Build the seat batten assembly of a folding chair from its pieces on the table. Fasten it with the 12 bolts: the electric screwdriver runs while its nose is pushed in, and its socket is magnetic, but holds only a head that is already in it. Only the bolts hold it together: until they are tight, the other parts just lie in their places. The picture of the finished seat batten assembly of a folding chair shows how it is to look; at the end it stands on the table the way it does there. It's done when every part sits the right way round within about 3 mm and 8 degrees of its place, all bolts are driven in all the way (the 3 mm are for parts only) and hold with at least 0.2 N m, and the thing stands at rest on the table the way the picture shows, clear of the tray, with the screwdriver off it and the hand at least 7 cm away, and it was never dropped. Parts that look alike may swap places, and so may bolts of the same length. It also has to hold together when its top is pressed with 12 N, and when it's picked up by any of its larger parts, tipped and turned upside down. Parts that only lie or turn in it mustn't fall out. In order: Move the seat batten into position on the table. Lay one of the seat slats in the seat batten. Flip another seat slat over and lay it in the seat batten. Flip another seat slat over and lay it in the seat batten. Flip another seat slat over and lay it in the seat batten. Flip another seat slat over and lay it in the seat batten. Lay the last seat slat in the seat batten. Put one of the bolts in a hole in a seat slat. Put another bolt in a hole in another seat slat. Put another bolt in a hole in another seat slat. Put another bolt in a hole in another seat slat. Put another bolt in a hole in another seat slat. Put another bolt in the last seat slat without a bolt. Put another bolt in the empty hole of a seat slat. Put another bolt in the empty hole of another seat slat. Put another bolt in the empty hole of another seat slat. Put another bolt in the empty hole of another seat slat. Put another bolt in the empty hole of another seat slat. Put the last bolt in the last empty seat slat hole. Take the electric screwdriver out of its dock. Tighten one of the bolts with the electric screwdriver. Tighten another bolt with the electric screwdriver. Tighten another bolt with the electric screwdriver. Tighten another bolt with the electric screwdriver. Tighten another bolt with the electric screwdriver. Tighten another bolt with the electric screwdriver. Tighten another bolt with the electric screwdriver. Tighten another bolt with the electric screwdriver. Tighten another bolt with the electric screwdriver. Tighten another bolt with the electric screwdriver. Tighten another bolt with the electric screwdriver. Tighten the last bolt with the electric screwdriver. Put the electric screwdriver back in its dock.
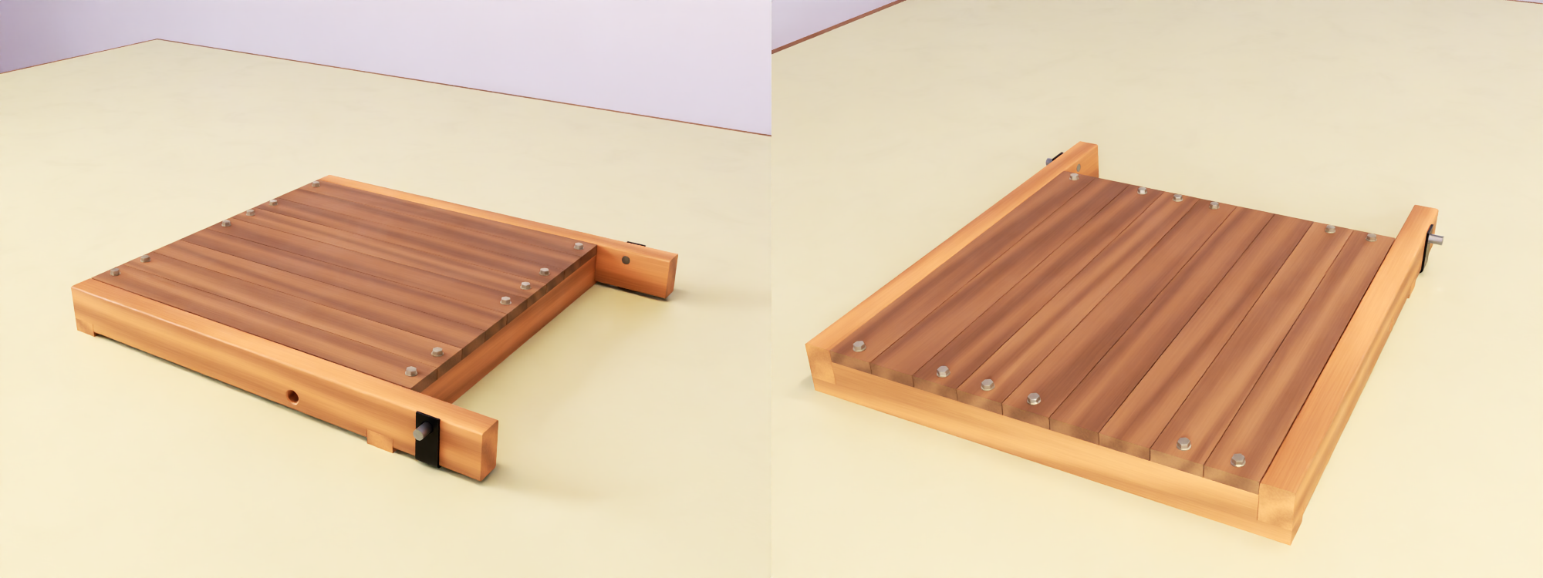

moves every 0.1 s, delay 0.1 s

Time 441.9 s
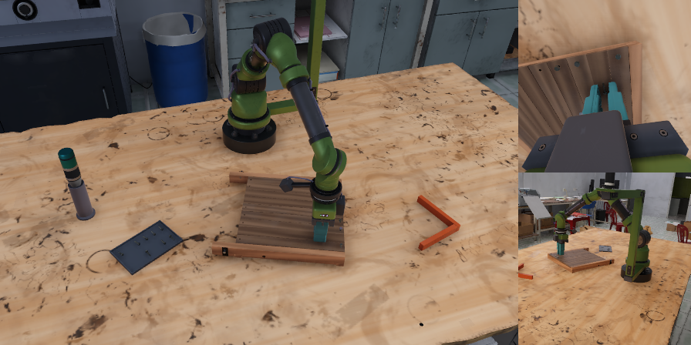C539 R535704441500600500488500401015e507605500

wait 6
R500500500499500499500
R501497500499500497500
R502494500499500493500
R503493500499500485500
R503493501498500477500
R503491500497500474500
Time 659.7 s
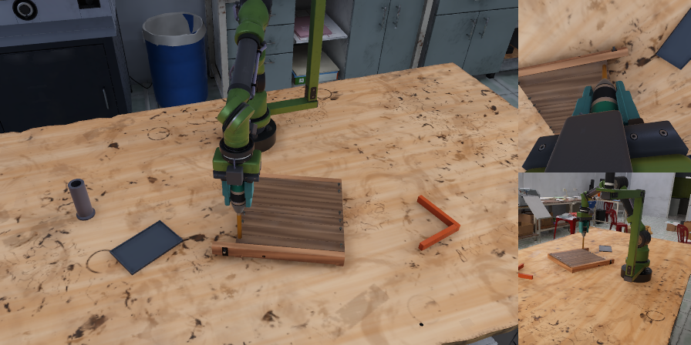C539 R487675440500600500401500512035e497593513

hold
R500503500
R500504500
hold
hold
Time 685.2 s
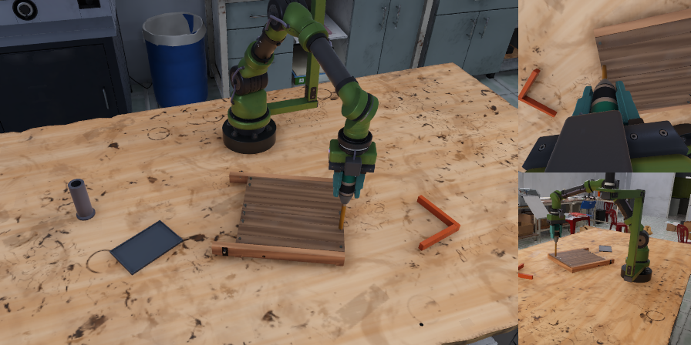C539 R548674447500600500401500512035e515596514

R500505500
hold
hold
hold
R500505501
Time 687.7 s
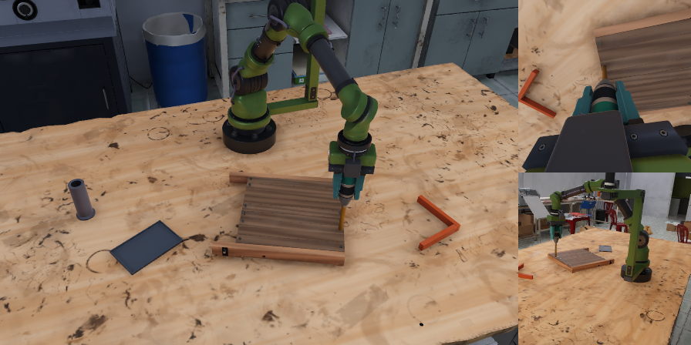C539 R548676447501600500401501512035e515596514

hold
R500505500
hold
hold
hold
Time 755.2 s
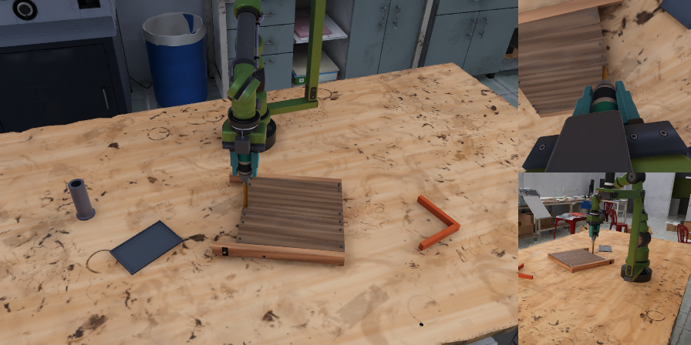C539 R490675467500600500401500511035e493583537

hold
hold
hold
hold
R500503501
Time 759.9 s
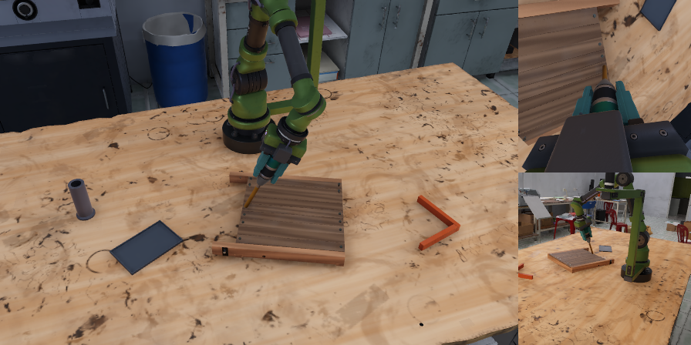C539 R502677466460592504409460510035e504586528

R495489500500500494500
R490487501499500490500
R487486501498500487500
R488489505499500488500
R493494511499500491500
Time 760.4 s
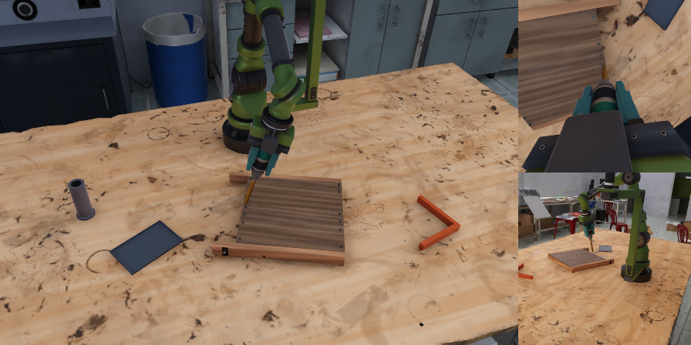C539 R497672467475597502404475511035e499584533

R495497520499500492500
R494497530499501491500
R493497534499501490500
R493497532499500490500
R495498525499500492500
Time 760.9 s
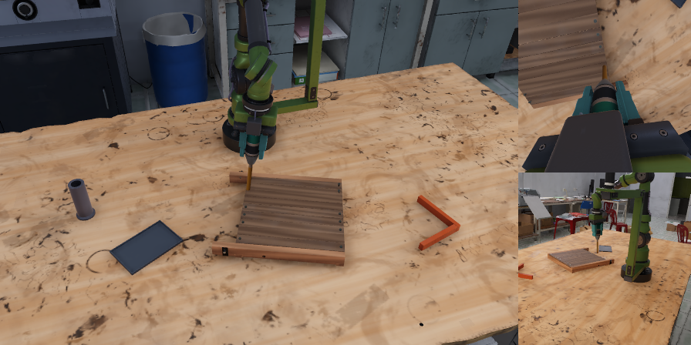C539 R494671479491600500401491512035e493581549

R497499516500500494500
R498499508
R499499503
hold
hold
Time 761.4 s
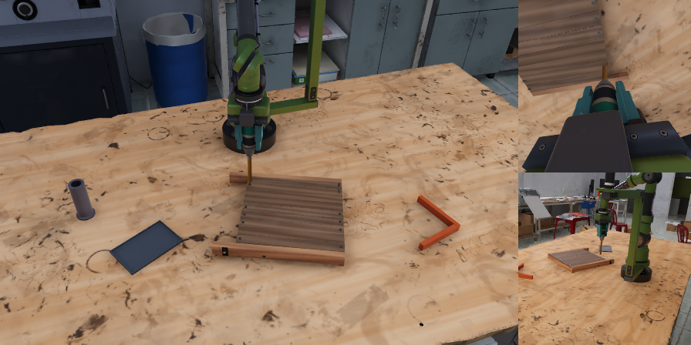C539 R493670487500600500401500512035e490580558

hold
hold
R500499500
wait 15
R500501502
R500504504
R500506503
R500507501
R499507500
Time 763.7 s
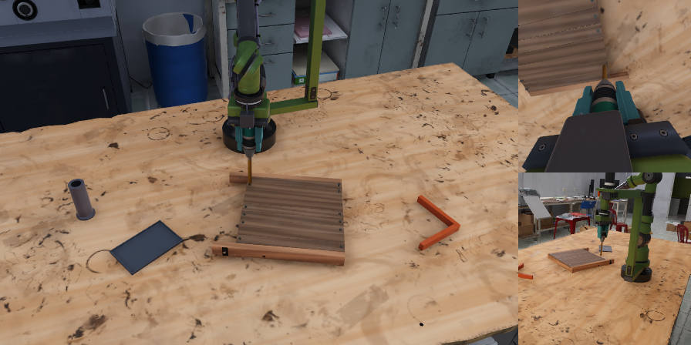C539 R493672488500600500401500512035e490580558

R500507500
R500507500
hold
hold
hold
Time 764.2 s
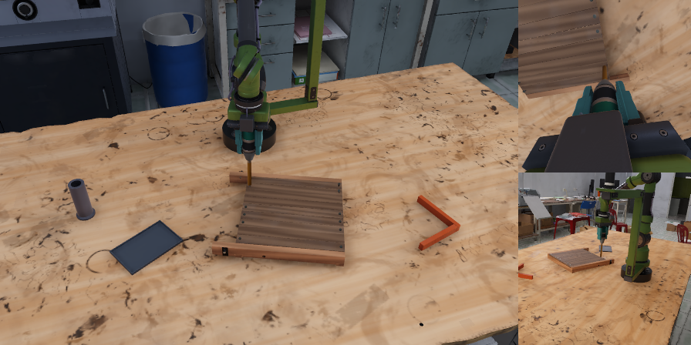C539 R493674488500600500401500512035e490580556

hold
R500504500
hold
hold
hold
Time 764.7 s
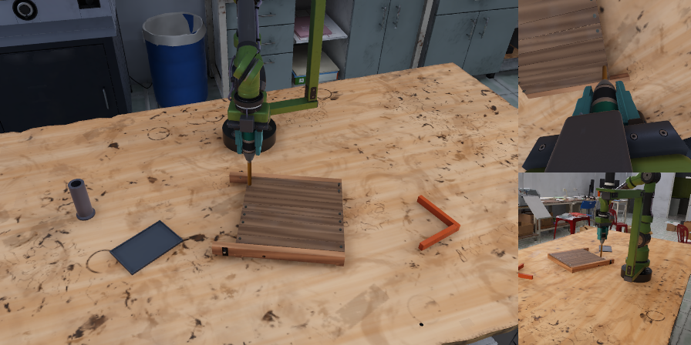C539 R493675488500600500401500512035e490580556

R500504501
hold
hold
R500504500
hold
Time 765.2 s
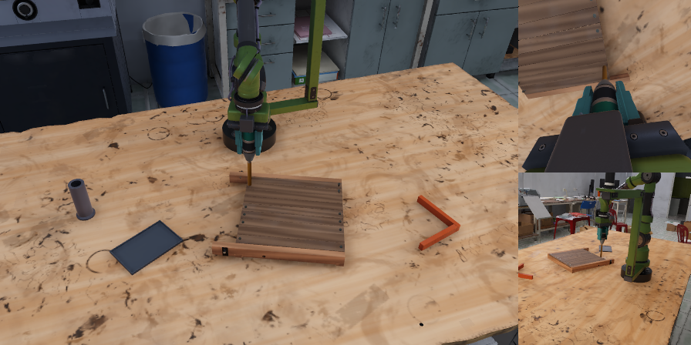C539 R493675488500600500401500512035e490580556

hold
hold
R500504500
hold
hold
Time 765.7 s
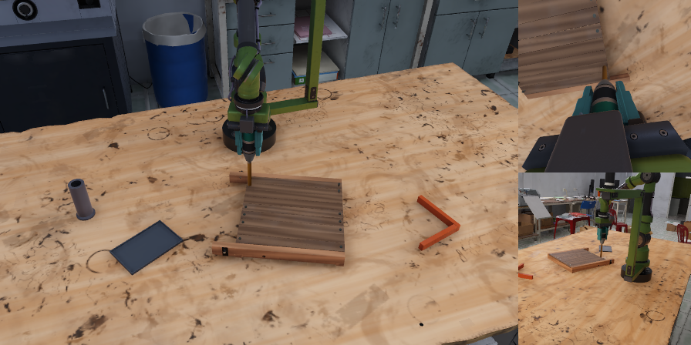C539 R493675488500600500401500512035e491580556

hold
R500504501
hold
hold
hold
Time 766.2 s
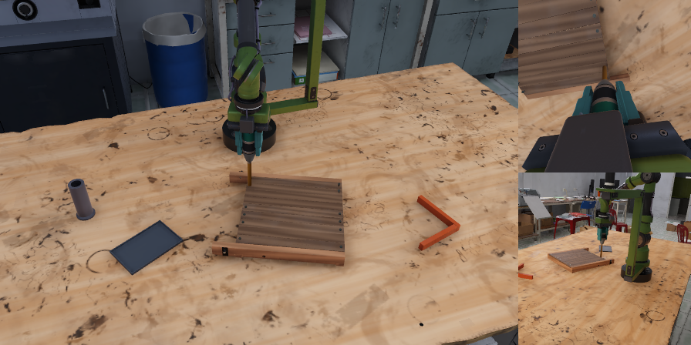C539 R493675488500600500401500512035e491580556

hold
R500504500
hold
hold
hold
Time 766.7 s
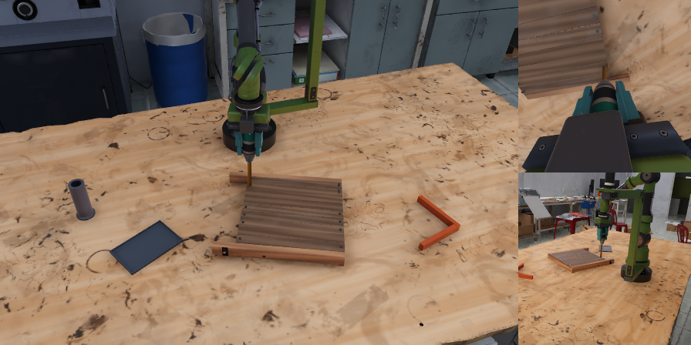C539 R493676488500600500401500512035e491580556

hold
R500504501
hold
hold
R500504500
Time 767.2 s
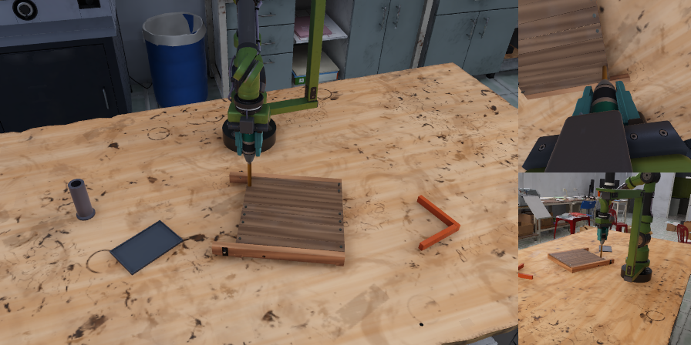C539 R493676488500600500401500512035e491580556

hold
hold
hold
hold
hold
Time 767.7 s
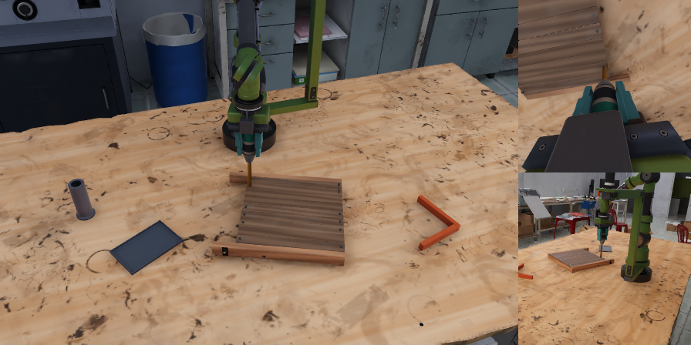C539 R493676488500600500401500512035e491580555

R500504500
hold
hold
R500505501
R500504501
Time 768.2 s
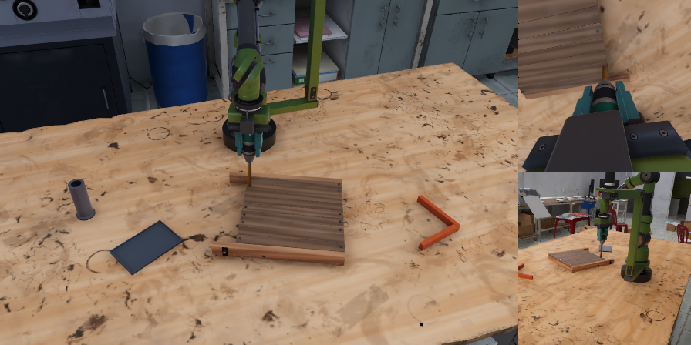C539 R493676488500600500401500511035e491580555

hold
hold
hold
hold
hold
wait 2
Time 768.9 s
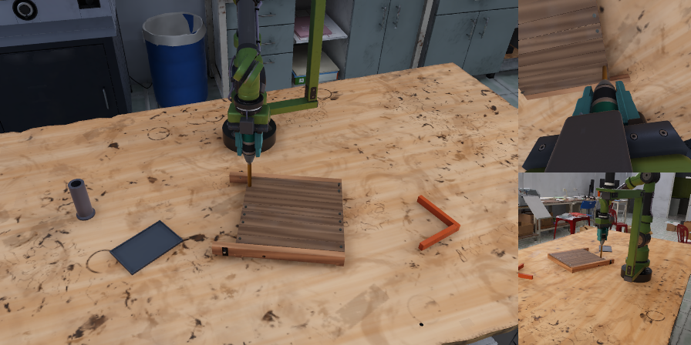C539 R493676488500600500401500512035e491580555

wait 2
R505503500500500504500
R513501499501500512500
R518502498502500517500
R518504498502500517500
R517506499501500517500
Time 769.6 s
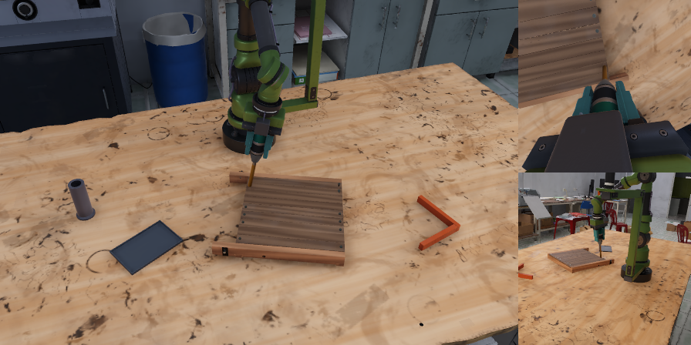C539 R498676487480598502403480512035e492580552

R517507499501500517500
R512505499501500512500
R506501499500500505500
R499495500500500499500
R494490500499499494500
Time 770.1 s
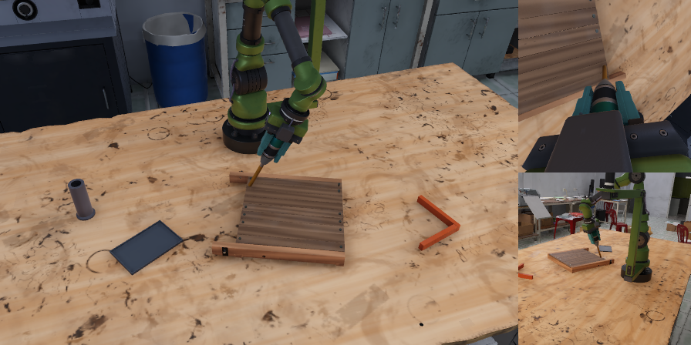C539 R504677486460591504409459512035e498582542

R490486501499500489500
R488486502499500486500
R496490500498500488500
R513495498499500493500
R530497496500500496500
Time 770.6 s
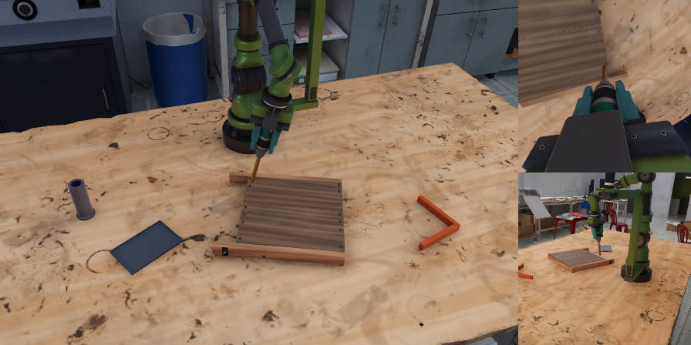C539 R501672487479598502403479512035e493580552

R543498494499500495500
R549498494499500494500
R551498494499500494500
R551498493499500494500
R551498493499500493500
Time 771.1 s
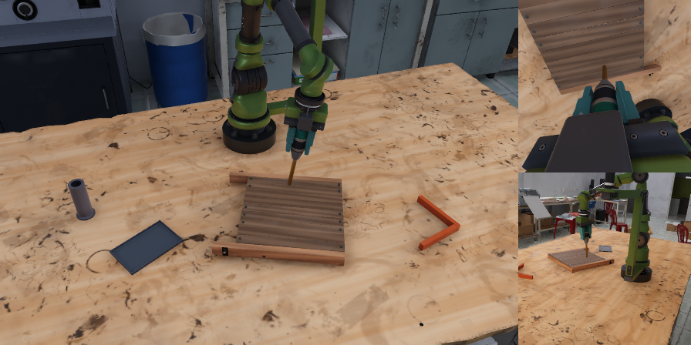C539 R525671483488599500401488512035e497581545

R550498494499500493500
R548498494499500494500
R539498495499500495500
R527498496499500496500
R515499497
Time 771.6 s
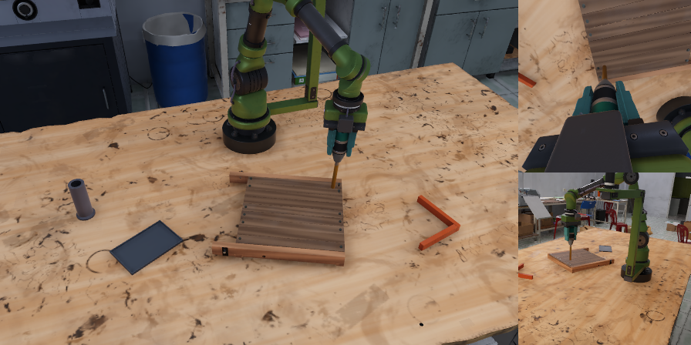C539 R548670480498600499401498512035e504584536

R506499499500500499500
hold
hold
hold
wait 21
R500501503
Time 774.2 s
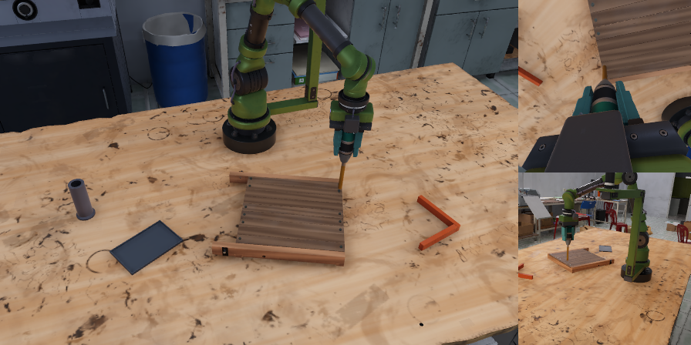C539 R552670479500600499401500512035e505584535

R500503505
R500504504
R500504502
R500505500
R500505500
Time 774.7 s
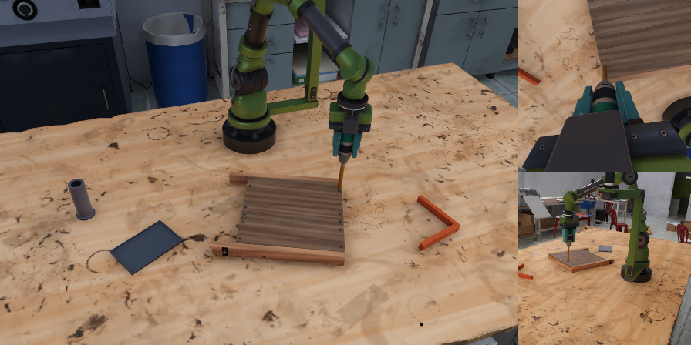C539 R552672481500600499401500512035e505584535

hold
R500501500
R500501500
R500502500
hold
R500503500
hold
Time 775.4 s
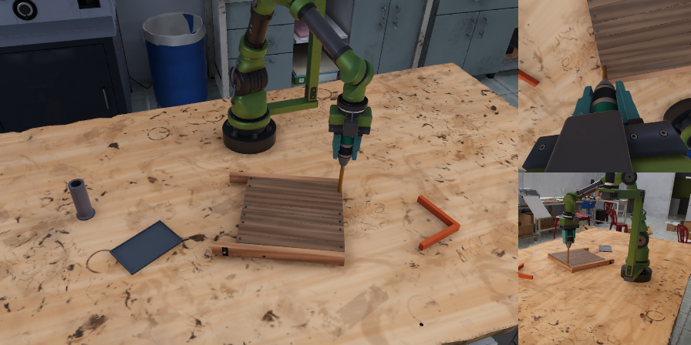C539 R552674481500600499401500512035e505584535

hold
R499503500
hold
hold
hold
R500503500
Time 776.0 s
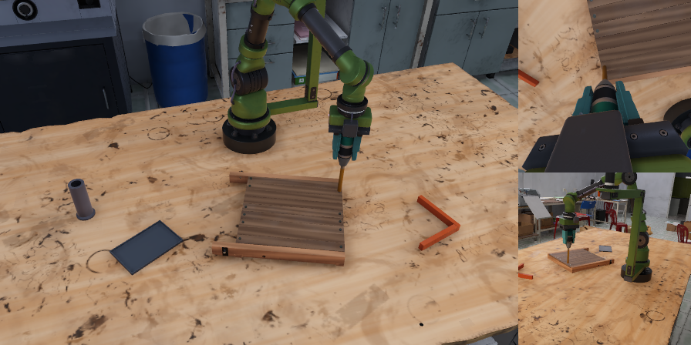C539 R552674481500600499401500512035e505584535

hold
hold
hold
R499503500
hold
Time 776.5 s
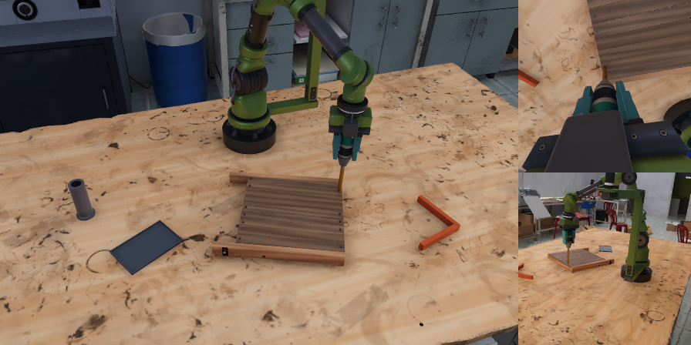C539 R552674481500600499401500512035e506584535

hold
R500503500
hold
hold
hold
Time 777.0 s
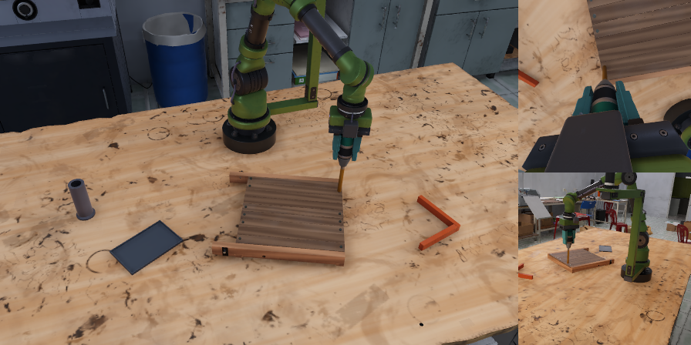C539 R552674481500600499401500512035e506584534

R499504500
hold
hold
hold
hold
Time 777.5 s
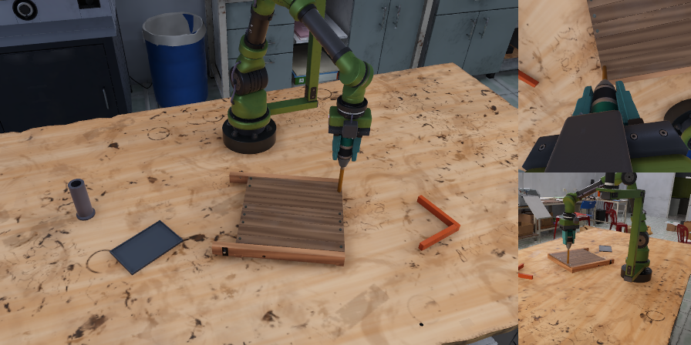C539 R552675481500600499401500512035e506584534

hold
hold
R500503500
R500504500
hold
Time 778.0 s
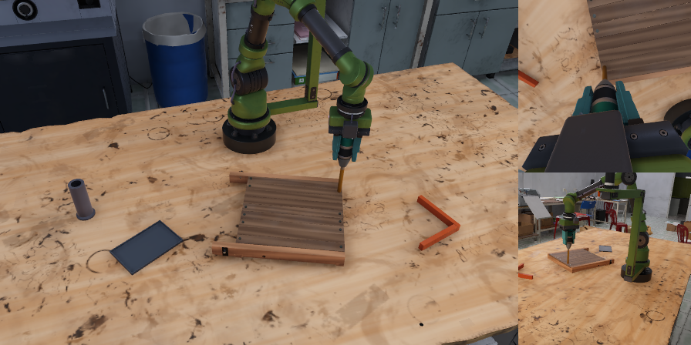C539 R552675481500600499401500512035e506584534

hold
hold
hold
hold
hold
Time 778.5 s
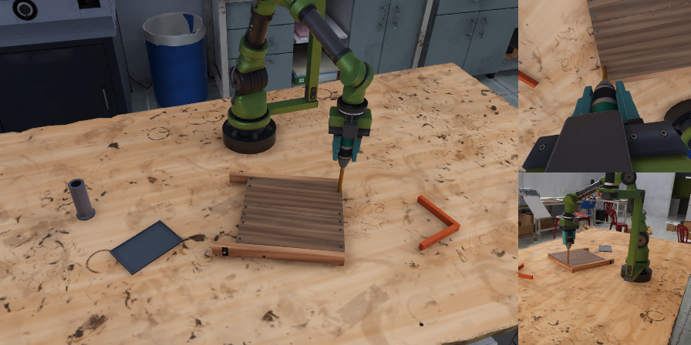C539 R552675481500600499401500512035e506584534

hold
R499504500
hold
hold
hold
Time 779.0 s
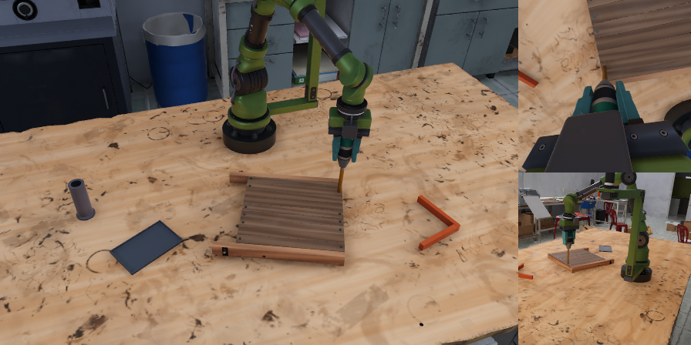C539 R552675481500600499401500512035e506584534

hold
hold
hold
hold
hold
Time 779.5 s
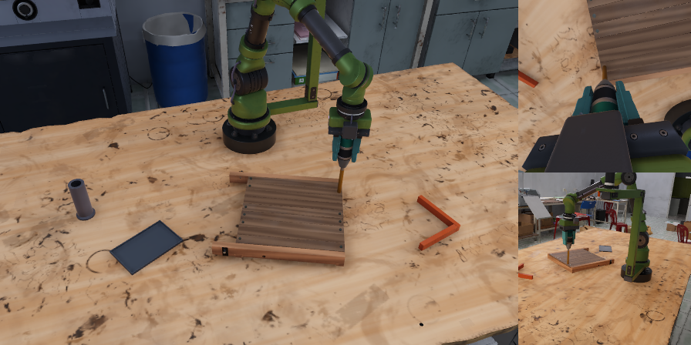C539 R552675481500600499401500512035e506584534

hold
hold
hold
hold
R500503500
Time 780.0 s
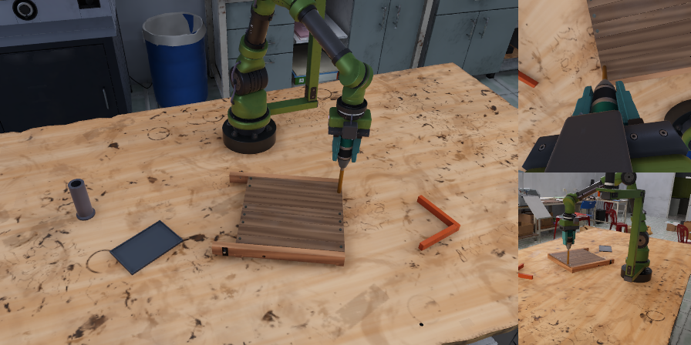C539 R552676481500600499401500512035e506584534

hold
hold
hold
hold
R500503500
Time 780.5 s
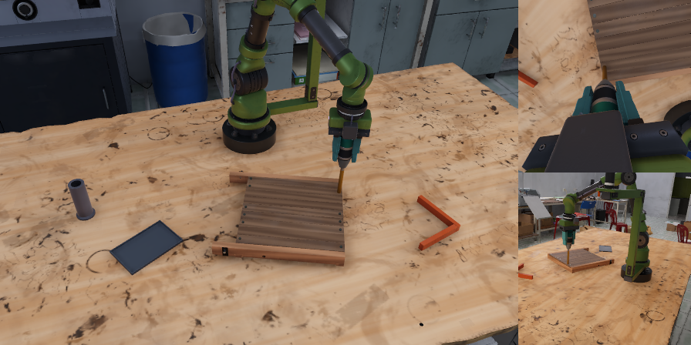C539 R552676481500600499401500511035e506584534

hold
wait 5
R499504500
hold
R500503500
hold
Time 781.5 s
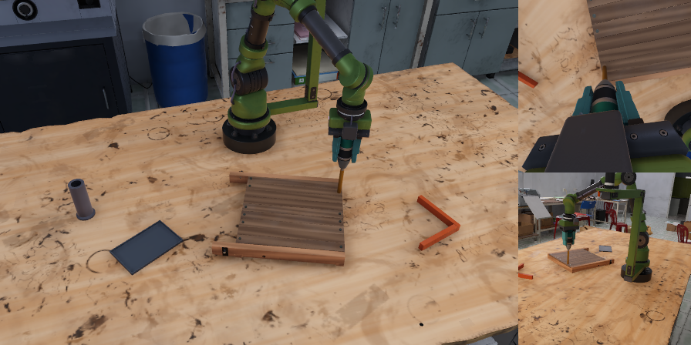C539 R552676481500600499401500512035e506585534

hold
hold
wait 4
Re503500502
hold
hold
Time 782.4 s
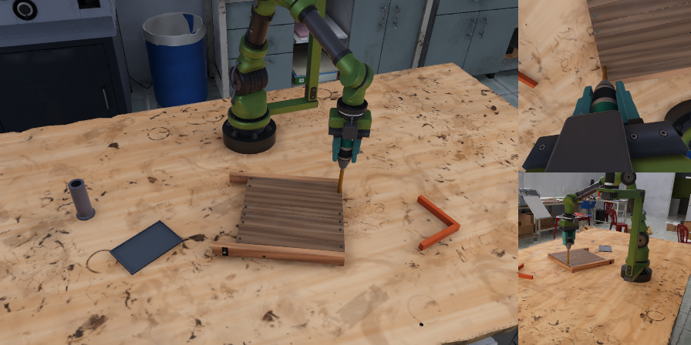C539 R552676481500600499401500512035e506585534

hold
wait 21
R496503501499500497500
R489502502499500490500
R484501502499500484500
R482502502498500483500
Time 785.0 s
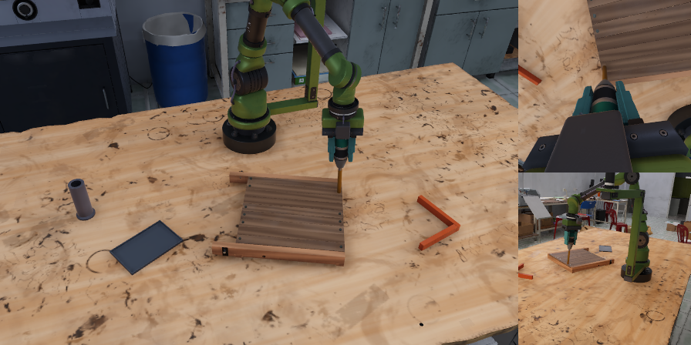C539 R549676481511599498401511512035e504583537

R483504503498500483500
R483506503499500483500
R486505502499500486500
R492501502500500493500
R499496501501500500500
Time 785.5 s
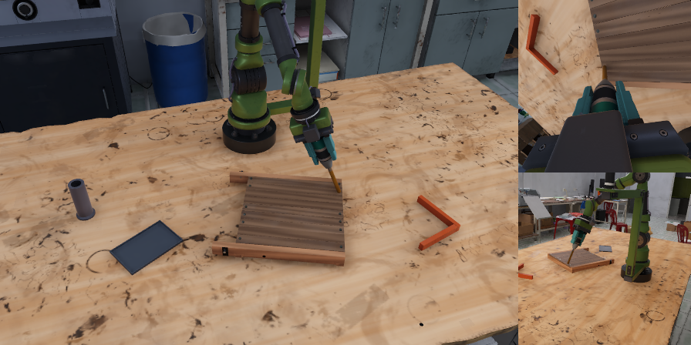C539 R540677482540591494409541511035e495581546

R504491500501500505500
R509487499501500509500
R512486499501500513500
R513488499501500514500
R513493502501500511500
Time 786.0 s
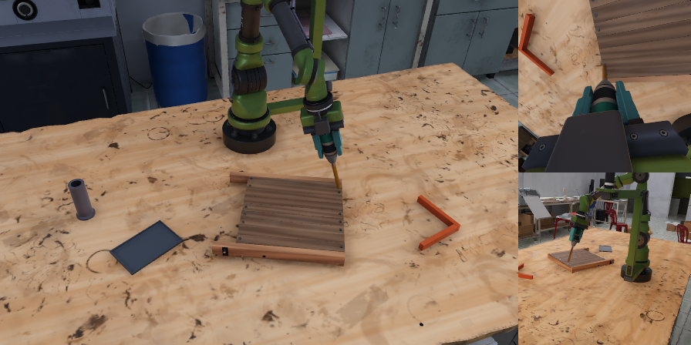C539 R544673482528596496405528512035e496581546

R512497507502500510500
R513497510502500512500
R514497510501500513500
R511497507501500510500
R507498505501500505500
